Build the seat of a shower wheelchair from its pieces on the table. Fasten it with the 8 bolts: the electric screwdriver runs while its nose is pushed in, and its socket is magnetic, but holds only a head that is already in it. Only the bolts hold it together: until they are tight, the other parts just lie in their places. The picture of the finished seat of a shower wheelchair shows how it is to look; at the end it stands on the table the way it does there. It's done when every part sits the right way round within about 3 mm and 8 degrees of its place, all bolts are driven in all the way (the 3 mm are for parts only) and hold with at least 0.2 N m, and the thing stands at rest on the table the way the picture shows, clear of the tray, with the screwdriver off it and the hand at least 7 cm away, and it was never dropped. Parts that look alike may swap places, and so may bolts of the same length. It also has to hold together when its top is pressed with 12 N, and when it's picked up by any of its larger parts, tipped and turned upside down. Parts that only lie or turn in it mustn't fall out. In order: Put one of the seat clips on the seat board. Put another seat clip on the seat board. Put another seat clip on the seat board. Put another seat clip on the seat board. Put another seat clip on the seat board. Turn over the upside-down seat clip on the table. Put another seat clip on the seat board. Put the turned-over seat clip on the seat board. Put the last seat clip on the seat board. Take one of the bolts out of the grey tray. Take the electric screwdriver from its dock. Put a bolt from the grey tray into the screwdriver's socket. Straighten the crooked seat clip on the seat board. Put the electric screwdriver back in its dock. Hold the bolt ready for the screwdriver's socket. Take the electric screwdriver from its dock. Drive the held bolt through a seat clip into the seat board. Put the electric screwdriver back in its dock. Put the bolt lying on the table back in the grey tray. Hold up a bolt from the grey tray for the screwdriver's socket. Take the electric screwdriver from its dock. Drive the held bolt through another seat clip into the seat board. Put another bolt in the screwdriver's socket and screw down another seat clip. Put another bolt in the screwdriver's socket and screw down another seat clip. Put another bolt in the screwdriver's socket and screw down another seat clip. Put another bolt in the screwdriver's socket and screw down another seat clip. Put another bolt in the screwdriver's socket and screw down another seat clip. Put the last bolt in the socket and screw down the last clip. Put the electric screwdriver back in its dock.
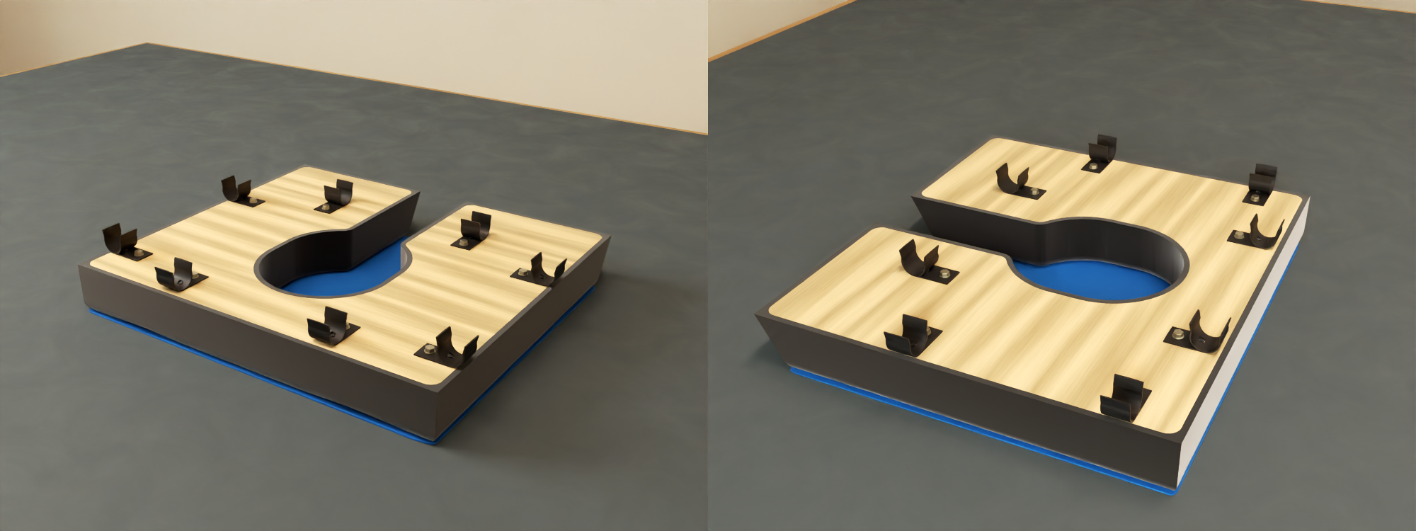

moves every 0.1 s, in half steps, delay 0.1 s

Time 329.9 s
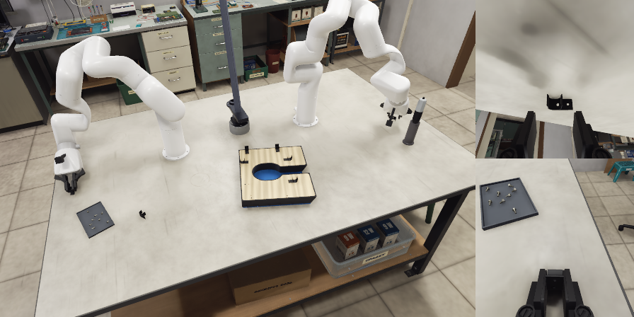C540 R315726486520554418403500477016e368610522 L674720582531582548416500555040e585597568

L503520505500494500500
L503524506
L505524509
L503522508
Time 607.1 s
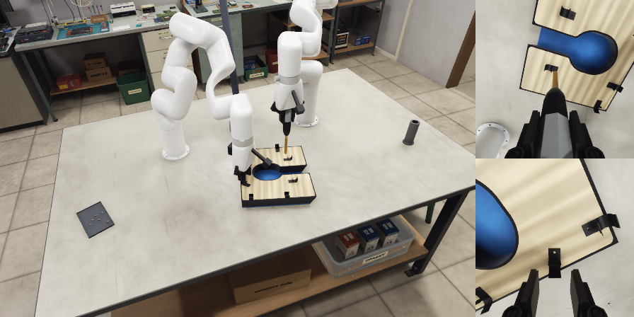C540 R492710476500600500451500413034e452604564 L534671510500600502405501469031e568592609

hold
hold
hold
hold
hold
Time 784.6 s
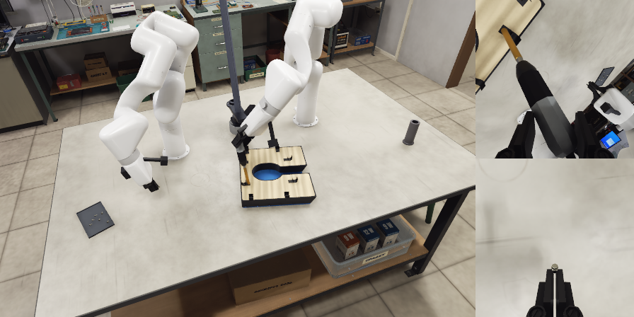C540 R412711468529596506520500402002e444597542 L489672479436577493449451429042e564593577

R608494521502508482500 L487498504498498514500
R606490518502506484500
R597488517502506486500e519516551
R585490516502504486500
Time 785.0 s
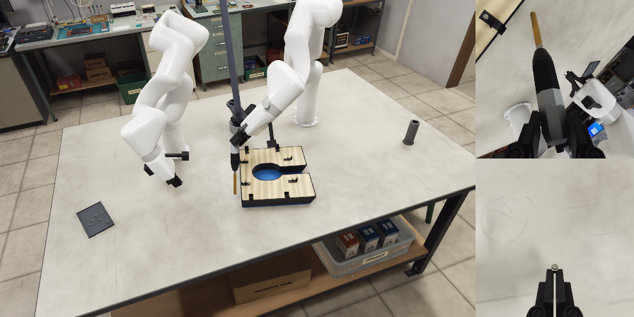C540 R433710472538592506516500401002e450600553 L487672479430571491454446429031e564593578

R567490511502504488500
R545492508e505506523
R525496505501502496500
hold
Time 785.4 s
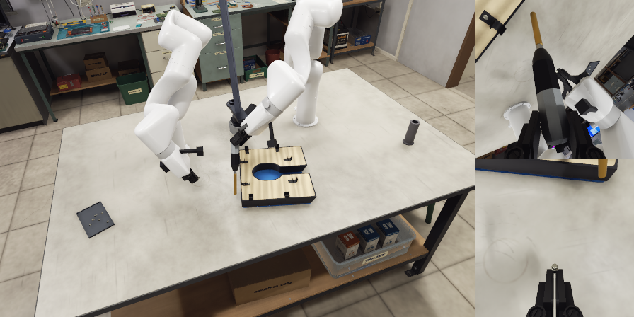C540 R445709474544590506513500401002e451602558 L487672479430571491454446429031e564593578

R500500500500500498500
R500498498
hold
hold
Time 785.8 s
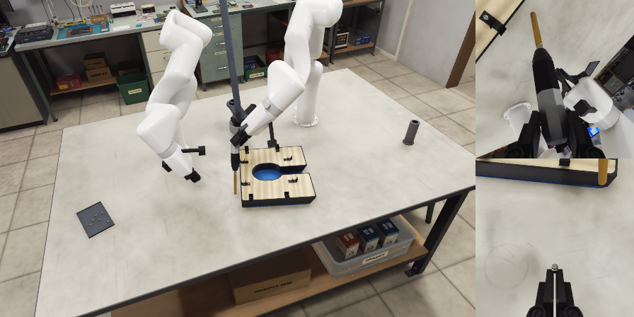C540 R446709474545589506513500401002e451602558 L487672479430571491454446429031e564593578

hold
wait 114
L500498500500500502500
hold
hold
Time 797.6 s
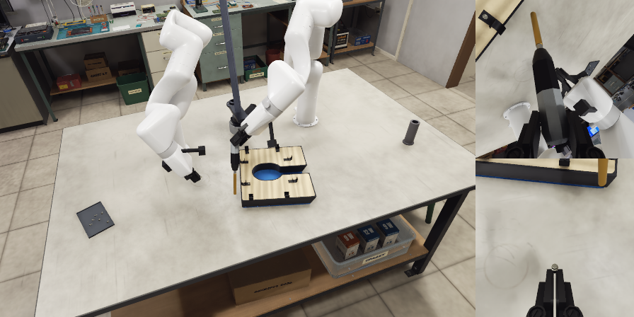C540 R446709474545589506513500401002e451602558 L487672479430570491455446429031e564593578

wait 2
L499496496500500500500
L496492487504500499500
L493490477506500497500
L492488473508500497500
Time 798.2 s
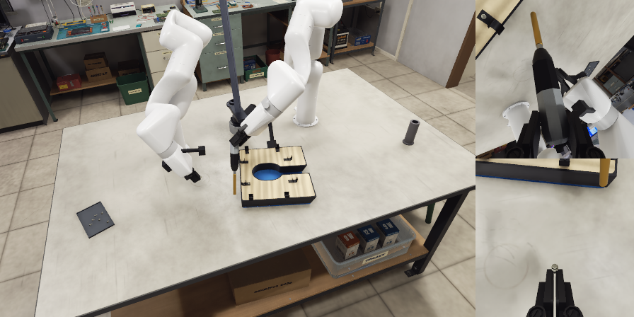C540 R446709474545589506513500401002e451602558 L487671477431572493454448428031e564594575

L492488471508498497500
L490484468508498497500
L490484468508500497500
L490484468508500497500
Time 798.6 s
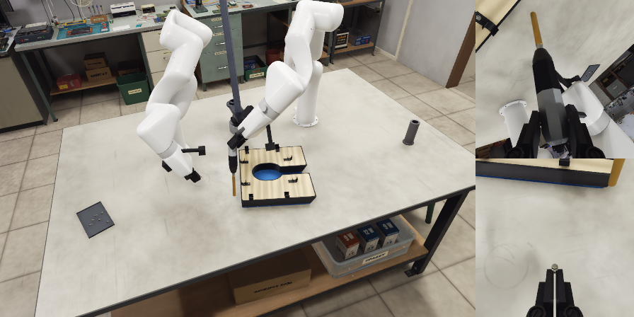C540 R446709474545589506513500401002e451602558 L485668471432574497453454424031e563596568

L490486468508500497500
L490484468510500497500
L490484470510500497500
L490484466510498499500
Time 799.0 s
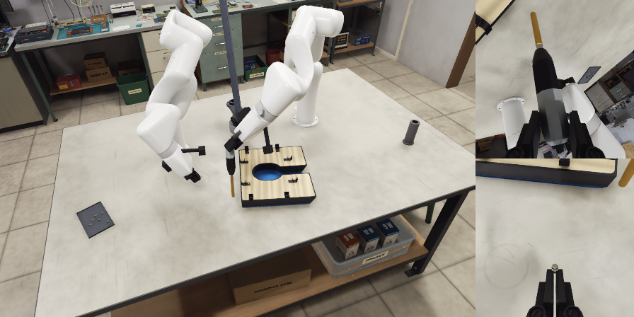C540 R446709474545589506513500401002e451602558 L483666465434575503452462421031e562600560

L488484466508498499500
L491486462508498497500
L491484460510498499500
L498486457510498499500
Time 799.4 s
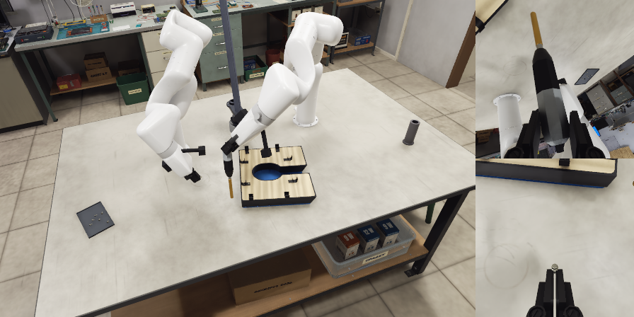C540 R446709474545589506513500401002e451602558 L480663457436576507453468418031e560606551

L504488452510494499500
L509484449510492499500
L515486446510490499500
L526490441508486499500
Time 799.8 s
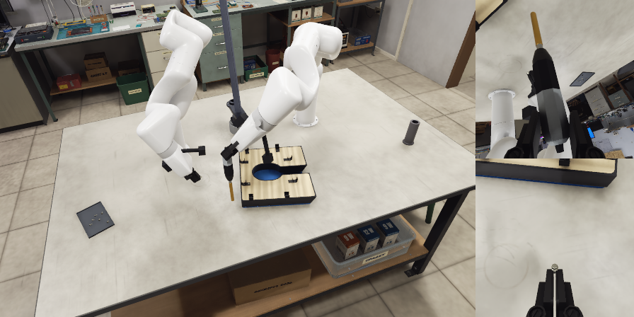C540 R446709474545589506513500401002e451602558 L482661447436576510457475413031e558615541

L537492438506480501500
L547492440502476500500
L558494443500476502500
L569494453500474502500
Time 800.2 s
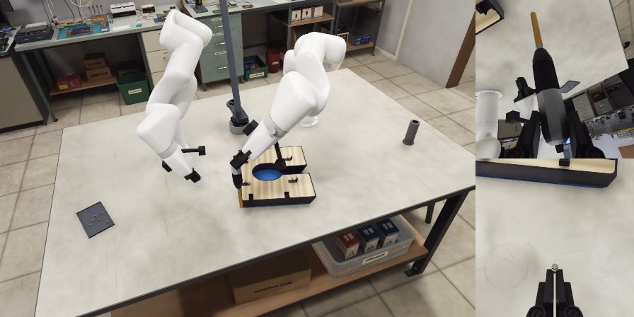C540 R446709474545589506513500401002e451602558 L491659435435576503470478407031e559621536

L578498464500474500500
L578496476500476500500
L577496486500478500500
L582500493500478500500
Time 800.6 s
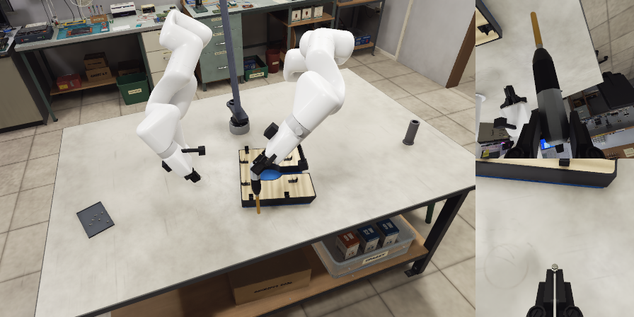C540 R446709474545589506513500401002e451602558 L507659430435576492486478403031e565616540

L583500501500478500500
L578498507500480500500
L579500511500482498500
L581502515500484498500
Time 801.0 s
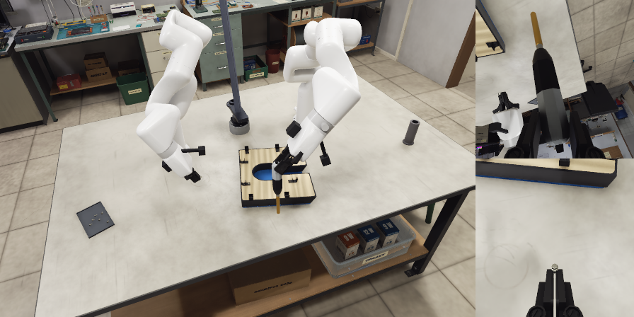C540 R446709474545589506513500401002e451602558 L523660430437576482501478402031e570608547

L578500521500486500500
L579498525500484500500
L581498525502484500500
L578496523502486500500
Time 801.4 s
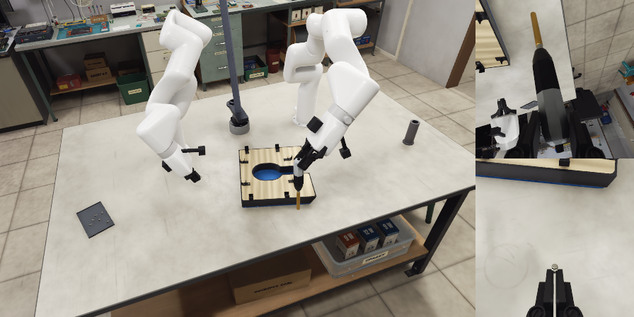C540 R446709474545589506513500401002e451602558 L541660435440576475513478403031e573602556

L578496523500486500500
L576494522500486500500
L573496526500486500500
L575498528500486500500
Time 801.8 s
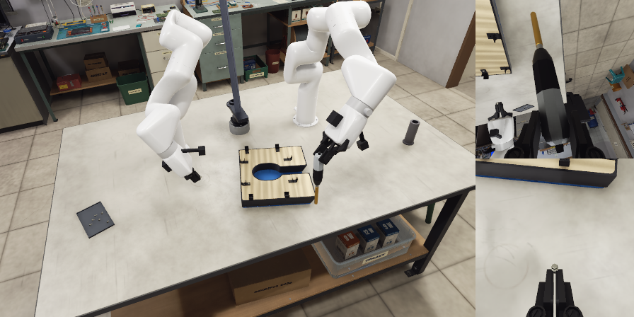C540 R446709474545589506513500401002e451602558 L555659440442576470521478405031e575598563

L576496533500486500500
L576496535500486500500
L574496538500486500500
L571494540500486500500
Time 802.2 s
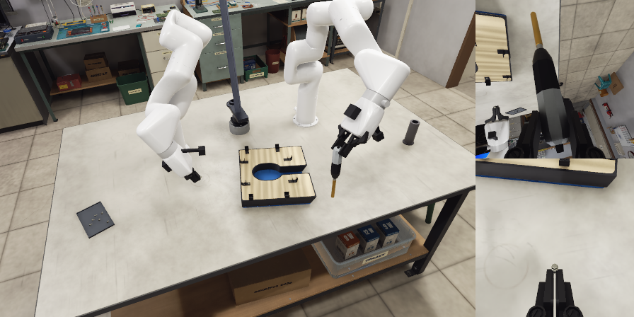C540 R446709474545589506513500401002e451602558 L570659446446576464531478408031e576595570

L571490542502488500500
L570486546502488500500
L572488548500488500500
L570490546500488500500
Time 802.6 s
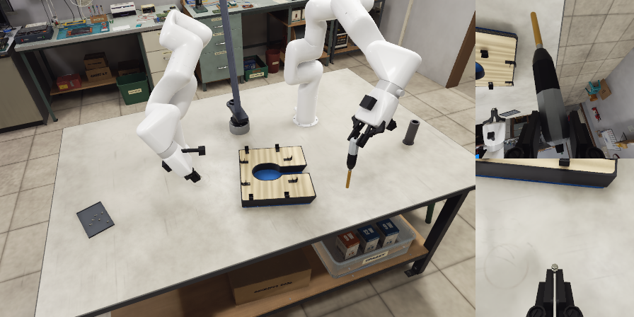C540 R446709474545589506513500401002e451602558 L585657456449576459539478411031e576593578

L568492546500488500500
L566488547500488500500
L566486551500488500500
L564486551500488500500
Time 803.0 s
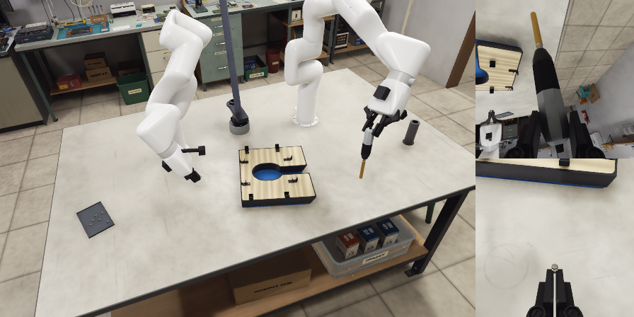C540 R446709474545589506513500401002e451602558 L599655465453576455547478415031e576591585

L559492552500488500500
L565494555500488500500
L563494555500490500500
L565492553500488500500
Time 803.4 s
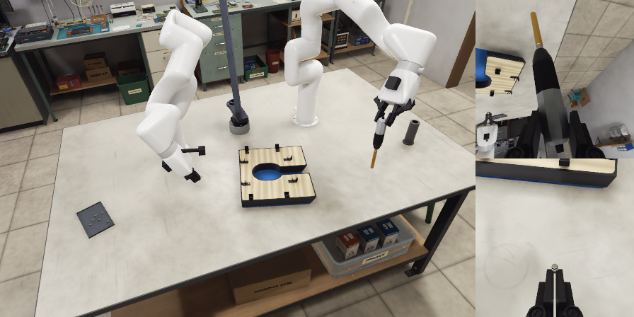C540 R446709474545589506513500401002e451602558 L613654478457576451555478419031e575591591

L568488550500488500500
L566492547502490500500
L566492549502488500500
L566486547500488500500
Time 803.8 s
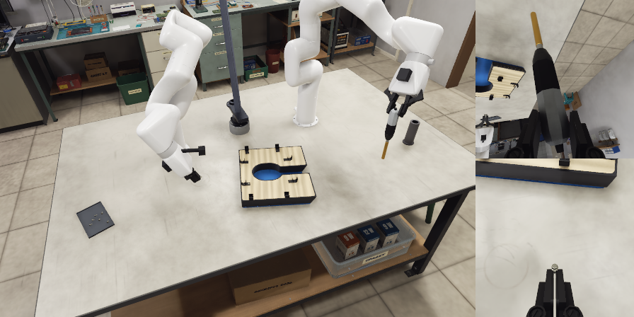C540 R446709474545589506513500401002e451602558 L625652487461576448561479424031e575591594

L560486547500488500500
L562490551500488500500
L559492552498488500500
L559494556500488500500
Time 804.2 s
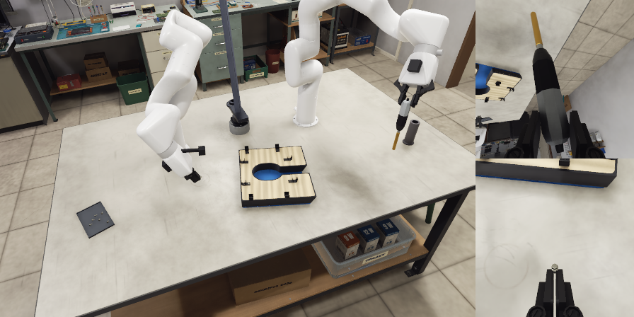C540 R446709474545589506513500401002e451602558 L639650498467576444568478430031e575591596

L561494559500488500500
L559494556500490500500
L559496556500490500500
L559498558500488500500
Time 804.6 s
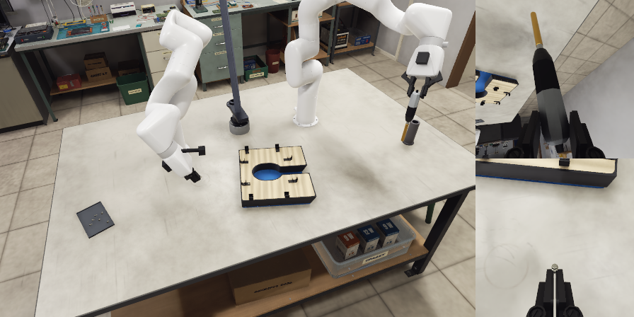C540 R446709474545589506513500401002e451602558 L650649508470576442572478434031e576591597

L558496560500488500500
L556496562500490500500
L552498566500490500500
L549496567498488500500
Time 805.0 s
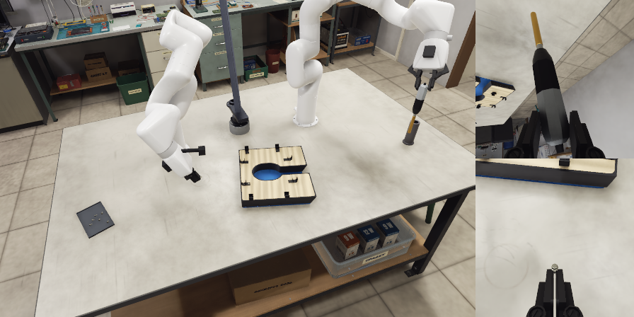C540 R446709474545589506513500401002e451602558 L661649521475576440577478441031e577591597

L546498565500490500500
L545498567500490500500
L546496565500490500500
L550500563500490500500
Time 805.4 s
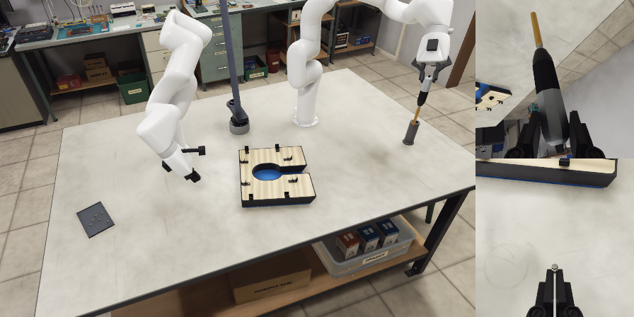C540 R446709474545589506513500401002e451602558 L671648535480576438582478447031e579591596

L544504550500492502500
L533502541500492500500
L519496525
L509498509
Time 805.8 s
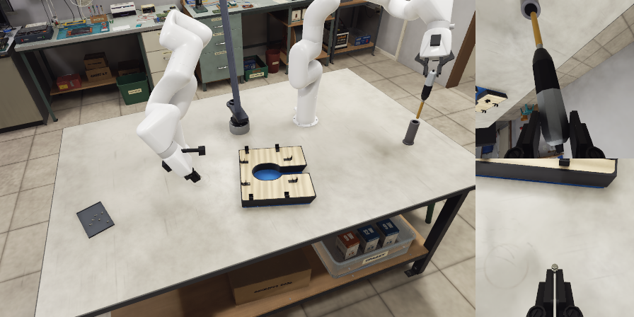C540 R446709474545589506513500401002e451602558 L678649543483576437584478451031e583591595

hold
hold
hold
L500498500
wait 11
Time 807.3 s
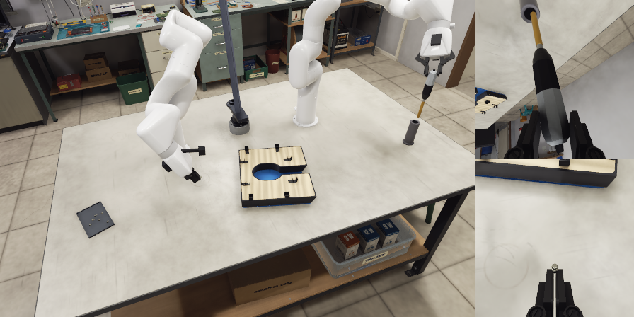C540 R446709474545589506513500401002e451602558 L678649543483576437584478451031e583592594

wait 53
L499502504495500503500
L499504506493500505500
L501508508493500505500
L501508504493500505500
L501512504495500505500
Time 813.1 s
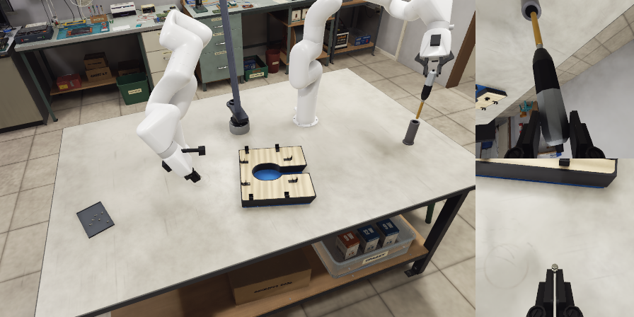C540 R446709474545589506513500401002e451602558 L678650544481573434585478451031e585592593

L500510502
L498506500498500500500
L498508500
L498510498
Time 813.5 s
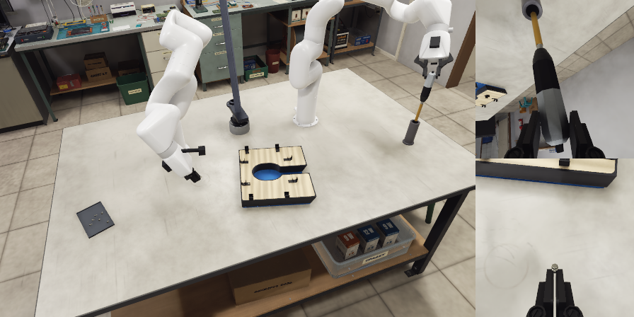C540 R446709474545589506513500401002e451602558 L678652545480572433585479452031e586592593

L498508498
L498508500
L500508502
L502508502
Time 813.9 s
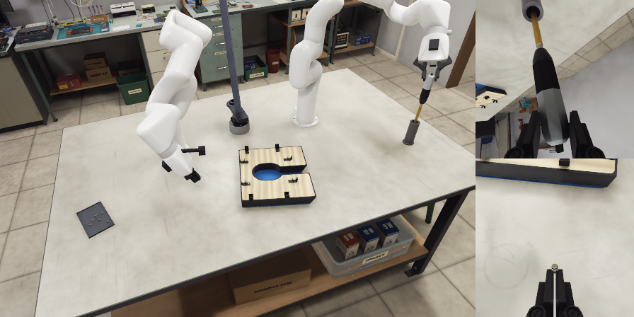C540 R446709474545589506513500401002e451602558 L678654544480571433585479452031e586592593

L502508502
L502504502
hold
hold
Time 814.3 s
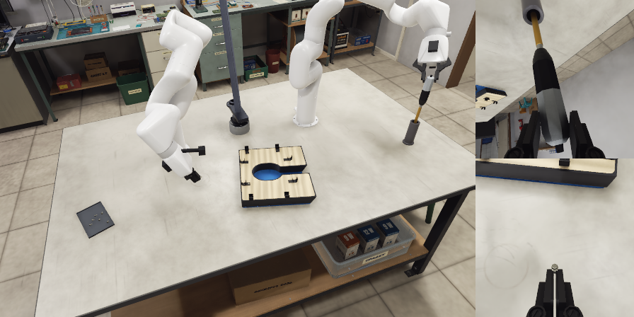C540 R446709474545589506513500401002e451602558 L678656545480571433585479452031e586592592

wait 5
L500500500
L500510500
L500524502
L500536502
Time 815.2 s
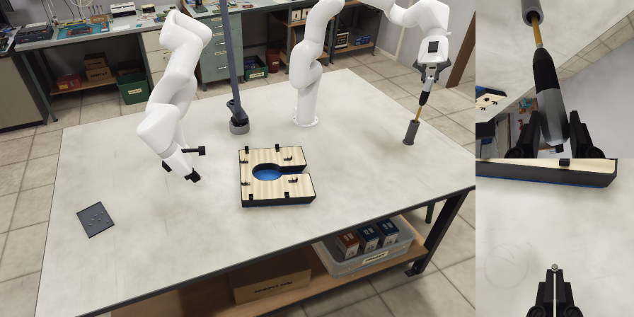C540 R446709474545589506513500401002e451602558 L678658545480572433585479452031e586592592

L502538502
L502540500
L500544498
L500544498
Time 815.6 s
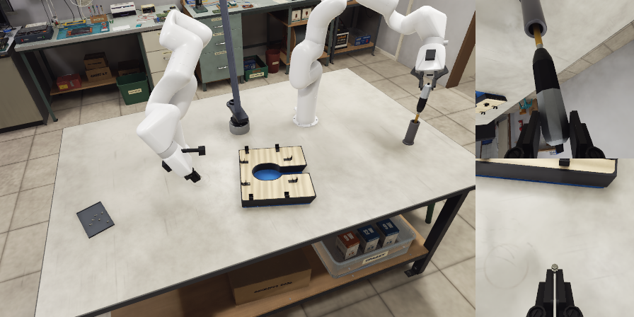C540 R446709474545589506513500401002e451602558 L679667545480571433585479452031e588593590

L498542498
L500536500
L498534500
L498520500
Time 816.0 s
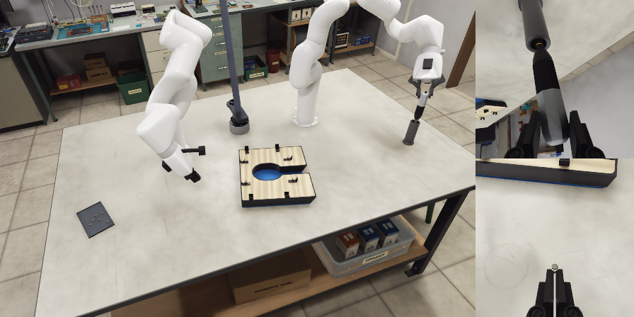C540 R446709474545589506513500401002e451602558 L678675545480571433585479452031e591594589

hold
hold
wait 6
L500500502
L500504502
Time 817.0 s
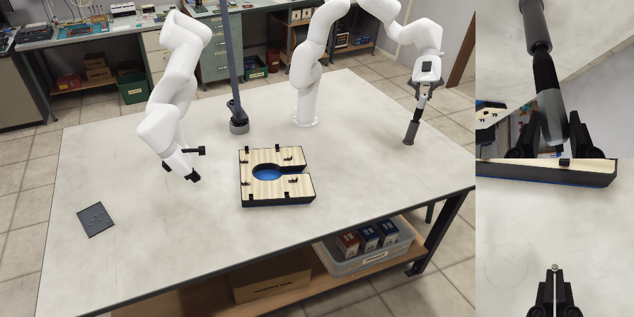C540 R446709474545589506513500401002e451602558 L678676545480572433585479452031e591594588

L502508502
L502510500
L502508500
L500508498
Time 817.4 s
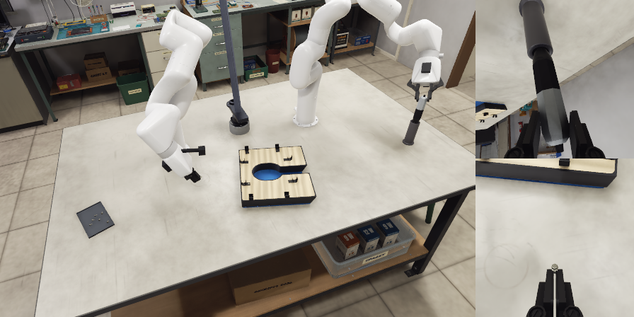C540 R446709474545589506513500401002e451602558 L678678545480571433585479452031e592594588

L500510500
L500510500
L500508500
L502506500
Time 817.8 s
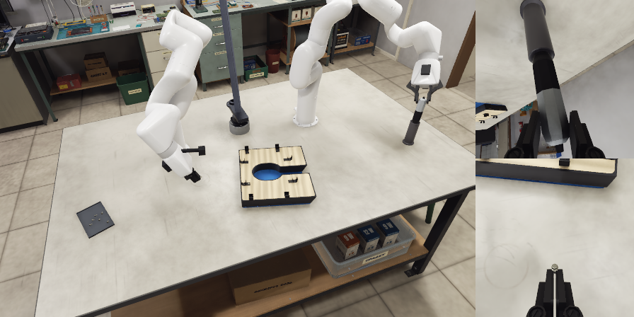C540 R446709474545589506513500401002e451602558 L678680545479571433585480452031e592594587

L500498500
hold
hold
hold
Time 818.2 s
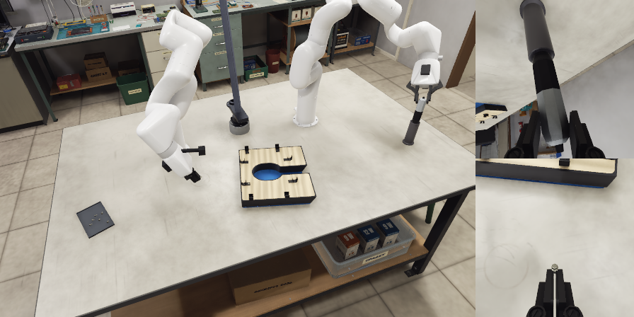C540 R446709474545589506513500401002e451602558 L678680545480572433585479452031e592594587

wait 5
L502500500500500500531
hold
hold
hold
L498502500
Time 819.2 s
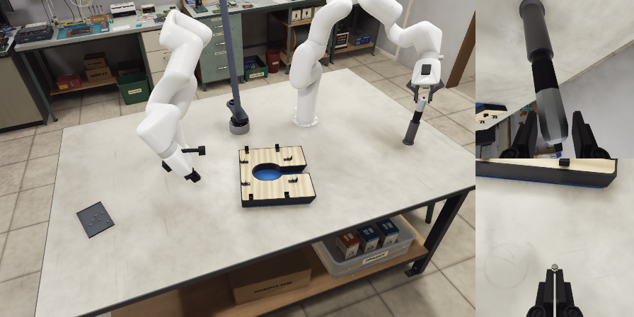C540 R446709474545589506513500401002e451602558 L679679545480572433585479452047e592594587

hold
hold
hold
hold
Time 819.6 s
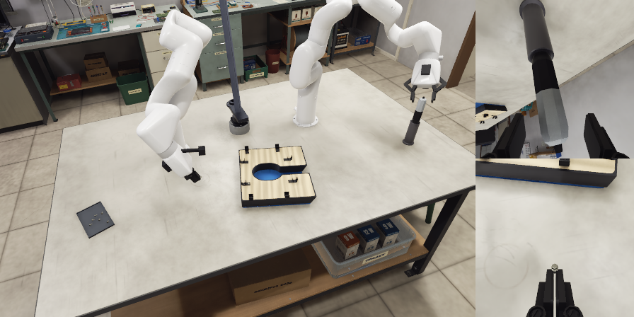C540 R446709474545589506513500401002e451602558 L678680545480572433585479452063e592594587

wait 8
L500496502
L501484506
L504468515
L507450525
L506442531502506498500
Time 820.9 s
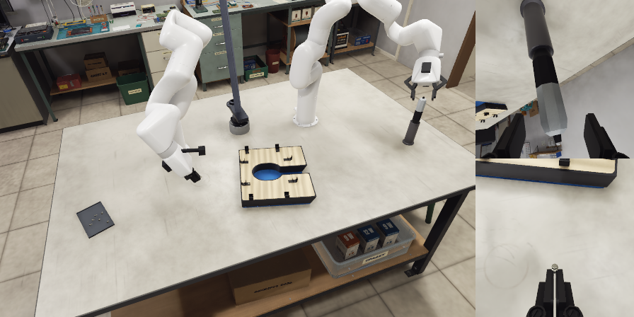C540 R446709474545589506513500401002e451602558 L679674547480572433585479452062e591594589

L504436529507528495500
L501448520511550493500
L497468506515568490500
L496488497518578486500
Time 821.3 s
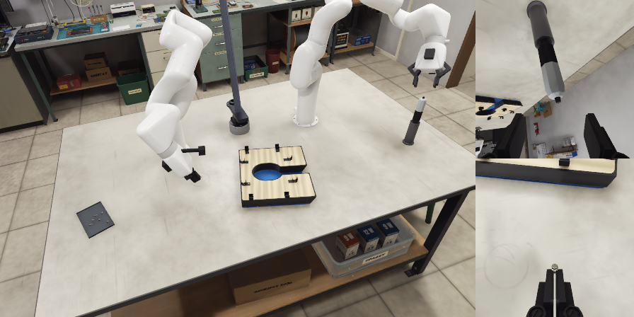C540 R446709474545589506513500401002e451602558 L679664552469576443571479433062e596596586

L492500487518586484500
L494504487517586482500
L496502487513584478500
L496502485509584477500
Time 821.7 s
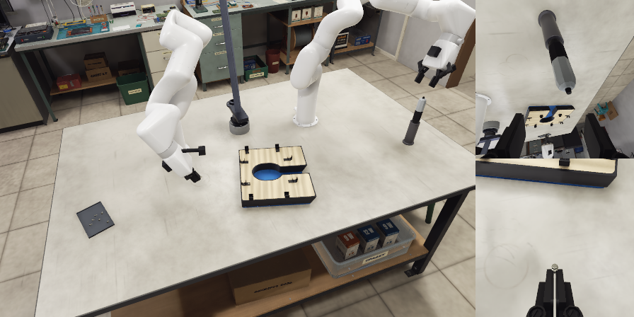C540 R446709474545589506513500401002e451602558 L678663550456586475520482404063e603600579

L498504488505582476500
L500504488503584474500
L500502488500584474500
L500502486496582473500
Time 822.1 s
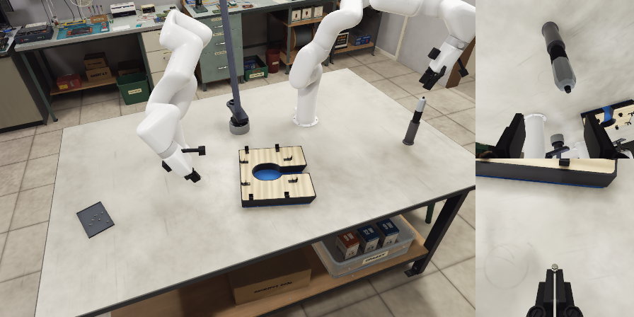C540 R446709474545589506513500401002e451602558 L678663548466594502460487409062e598598577

L500502488493582475500
L498500484489582474500
L496502483485582478500
L498502486483580479500
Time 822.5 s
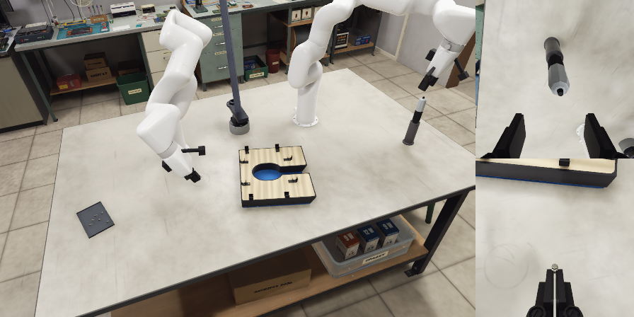C540 R446709474545589506513500401002e451602558 L678664545486599510416493447062e588594583

L498508484482576483500
L498516486484564488500
L499524494489536492500
L500526498
